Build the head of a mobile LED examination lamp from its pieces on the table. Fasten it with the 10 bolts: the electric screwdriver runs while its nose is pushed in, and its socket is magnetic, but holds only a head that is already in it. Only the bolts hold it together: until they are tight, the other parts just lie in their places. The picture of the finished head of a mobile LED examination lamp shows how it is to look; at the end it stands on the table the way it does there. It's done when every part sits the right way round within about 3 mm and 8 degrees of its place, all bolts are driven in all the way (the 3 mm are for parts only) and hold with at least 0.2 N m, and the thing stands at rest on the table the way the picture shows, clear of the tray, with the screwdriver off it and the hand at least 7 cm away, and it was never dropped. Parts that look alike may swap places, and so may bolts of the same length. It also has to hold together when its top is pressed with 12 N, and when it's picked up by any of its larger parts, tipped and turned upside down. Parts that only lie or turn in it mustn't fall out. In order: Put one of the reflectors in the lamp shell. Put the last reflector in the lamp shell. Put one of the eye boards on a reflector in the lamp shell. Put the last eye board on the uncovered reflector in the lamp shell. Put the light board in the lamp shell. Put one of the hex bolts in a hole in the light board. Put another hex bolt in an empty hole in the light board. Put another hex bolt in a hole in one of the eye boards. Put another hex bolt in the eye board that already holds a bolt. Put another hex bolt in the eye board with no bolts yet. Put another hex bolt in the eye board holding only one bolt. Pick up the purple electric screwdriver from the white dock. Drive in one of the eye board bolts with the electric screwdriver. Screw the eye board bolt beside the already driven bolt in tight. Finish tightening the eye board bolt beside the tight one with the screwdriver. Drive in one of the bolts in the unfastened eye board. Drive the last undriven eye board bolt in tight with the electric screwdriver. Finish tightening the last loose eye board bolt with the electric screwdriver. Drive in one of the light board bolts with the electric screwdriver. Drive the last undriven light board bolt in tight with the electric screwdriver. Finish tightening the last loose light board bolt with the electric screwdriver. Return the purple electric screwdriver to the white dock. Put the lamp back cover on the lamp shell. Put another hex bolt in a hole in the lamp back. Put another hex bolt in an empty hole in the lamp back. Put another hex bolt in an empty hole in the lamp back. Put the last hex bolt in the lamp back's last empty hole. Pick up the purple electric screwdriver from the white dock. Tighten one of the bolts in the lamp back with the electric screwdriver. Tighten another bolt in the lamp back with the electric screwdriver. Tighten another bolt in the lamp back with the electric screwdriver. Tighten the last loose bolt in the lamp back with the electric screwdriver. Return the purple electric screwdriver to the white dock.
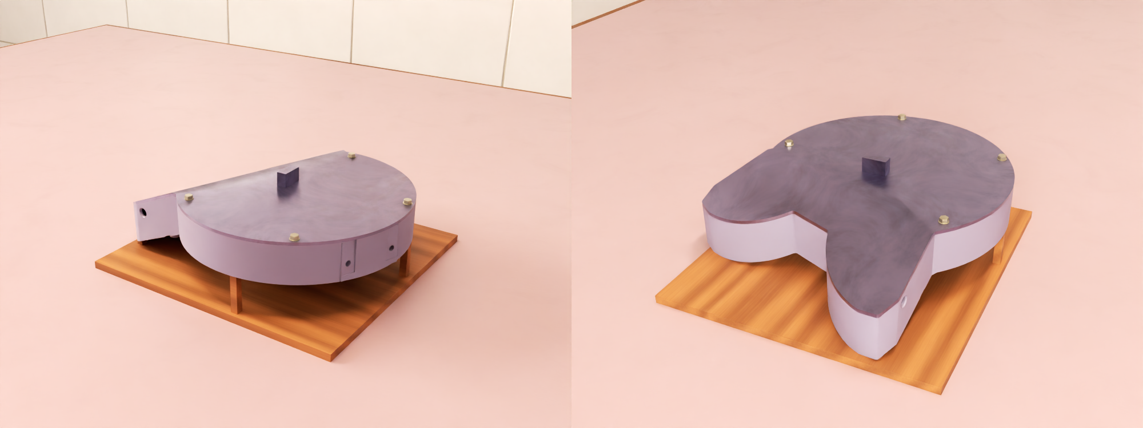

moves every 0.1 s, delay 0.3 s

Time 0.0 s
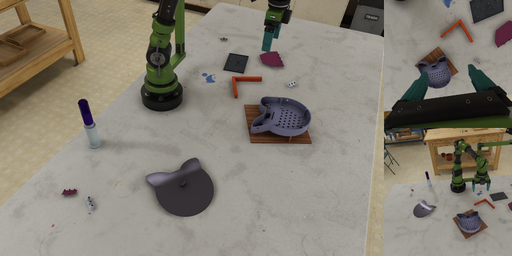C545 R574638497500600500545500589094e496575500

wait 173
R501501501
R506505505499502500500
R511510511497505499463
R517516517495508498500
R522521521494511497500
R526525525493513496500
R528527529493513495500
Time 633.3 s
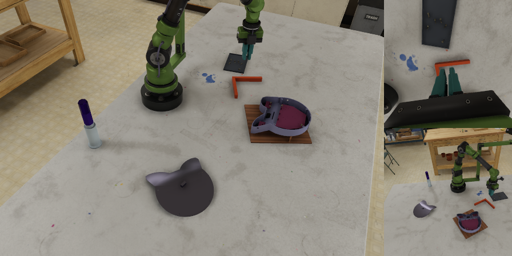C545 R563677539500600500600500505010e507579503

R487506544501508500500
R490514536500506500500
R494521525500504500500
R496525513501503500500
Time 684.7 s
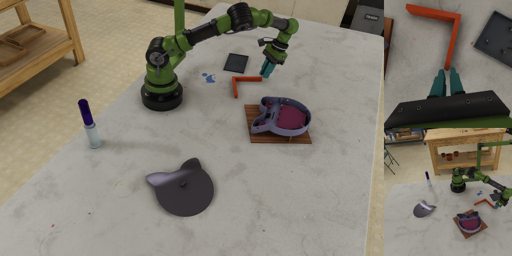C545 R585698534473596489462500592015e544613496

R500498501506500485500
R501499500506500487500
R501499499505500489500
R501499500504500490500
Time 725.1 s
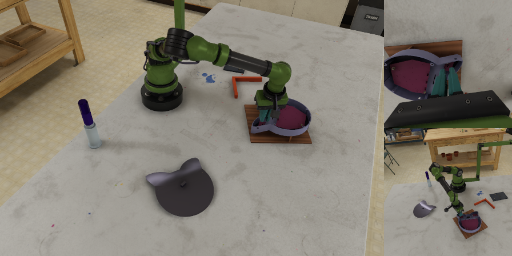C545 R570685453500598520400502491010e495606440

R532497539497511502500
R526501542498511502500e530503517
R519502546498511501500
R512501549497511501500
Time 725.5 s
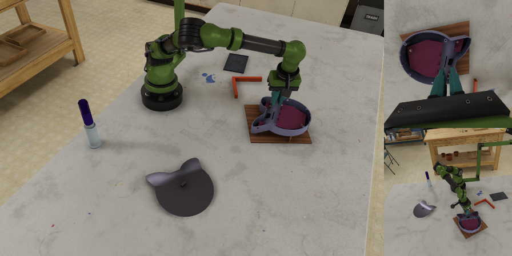C545 R580676462499598517400499500013e506603447

R507500551497511500500e517496520
R504500552498511500500
R502501552499511500500
R500500552499511500500
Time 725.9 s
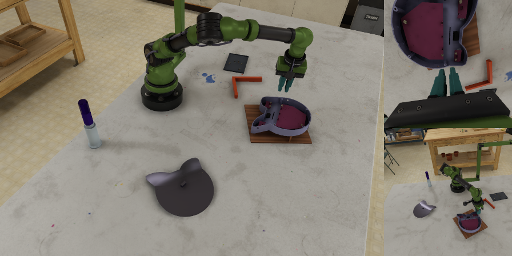C545 R591676484499599513402497519013e518603456

R497500552499511499500
R494501551499512499500e510497522
R491501550499512499500
R487500549500511499500
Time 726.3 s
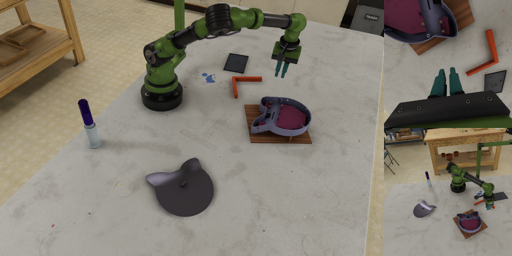C545 R592676507501599510406497535013e525601466

R483499546500511499500
R475500543501511499500
R467501538501511499500e494489513
R461502531501511499500
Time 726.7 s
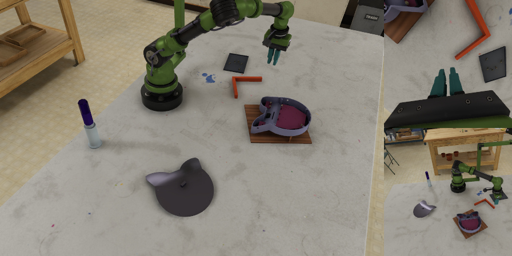C545 R588677530504600508414499551013e529599477

R459506525501510499500
R463514519501508499500
R471520514501506500500
R482524508501504500500e507505504
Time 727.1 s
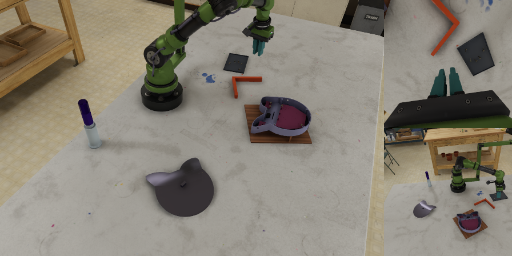C545 R575677547507599508424501565013e526594484

R492525504
R498521501
R500515500
R501507500
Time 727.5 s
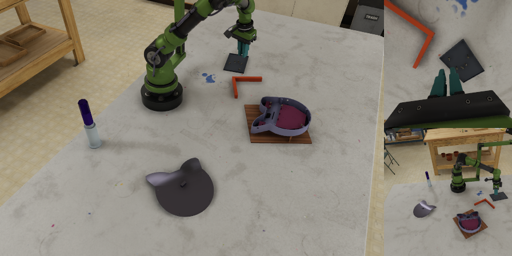C545 R562685553509599508430501572013e525592487

hold
hold
hold
hold
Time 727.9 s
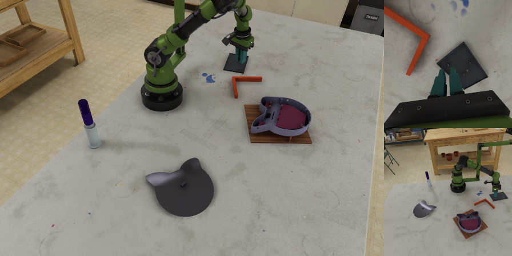C545 R562692553509599508431500572013e528594488

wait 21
R500501500
R500503500504500497500
R500504500508500492500
R501505501511500489500
R501506501512499488500
R501507501511499488500
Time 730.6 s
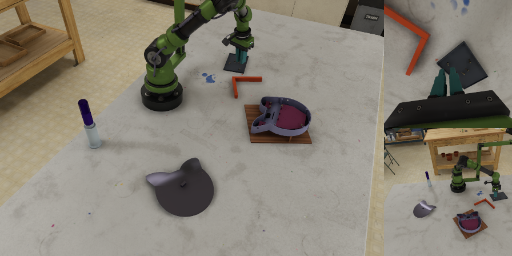C545 R562693553511599511430500572013e528594487

R501508501510500489500e490491507
R499509503508500493500
R500512503505500497500
R502512503
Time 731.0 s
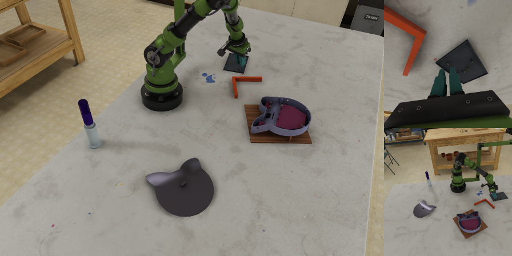C545 R562695554528592526430501571013e522589486

R502509501501500499500
R502506500
R501503500
R501502500
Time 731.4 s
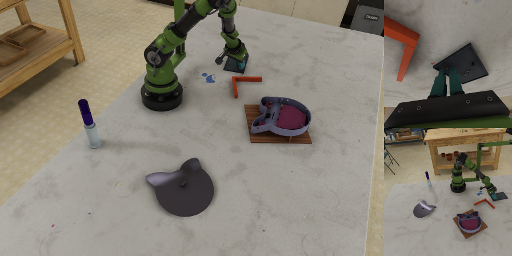C545 R563700555534588534430500571013e524591488

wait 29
R501501500
R502500500
hold
hold
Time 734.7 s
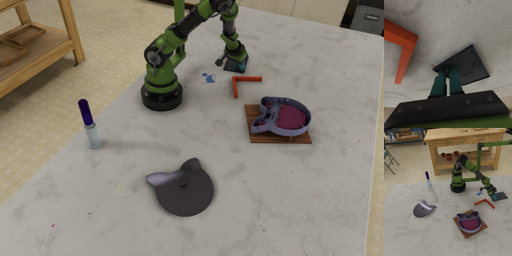C545 R563701555535587534429500571013e526593487

hold
hold
R500500500500500500494
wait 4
R500500500500500500497
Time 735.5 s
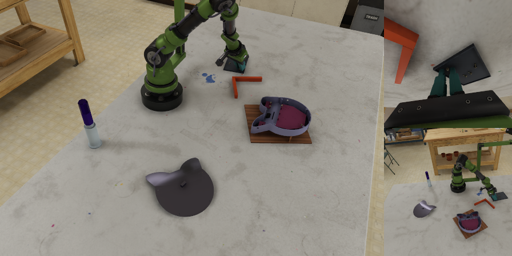C545 R563701555535587534430500571013e526593487

hold
hold
hold
hold
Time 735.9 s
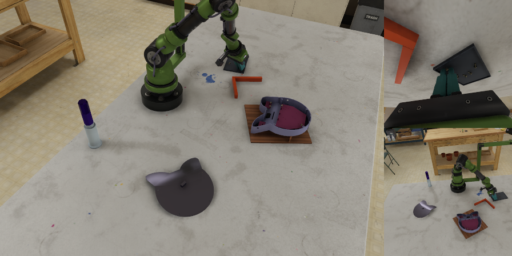C545 R563701555535587534430500571006e526593487

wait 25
R500498500
R500490501
R501484500498500500500
R504484497493499501500
R506487495490498502500
R507491494487498503500
R507495492485498505500
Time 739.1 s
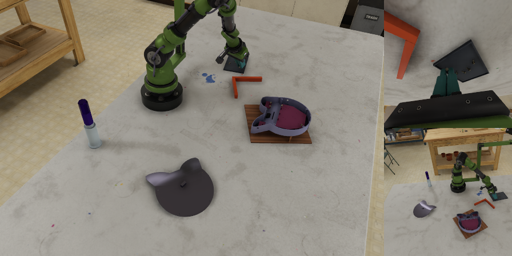C545 R563698555535588533430501571006e522589489

R507497492484497506500
R508498492483497505500
R509498491484497506500
R509498491484497507500
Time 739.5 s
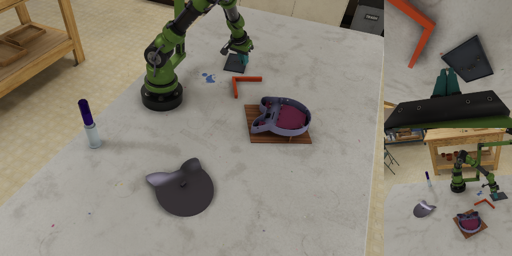C545 R566693552529594517428510568006e521588491

R509498491484497507500
R509497492485498507500
R509498492485498508500
R509498491485497508500
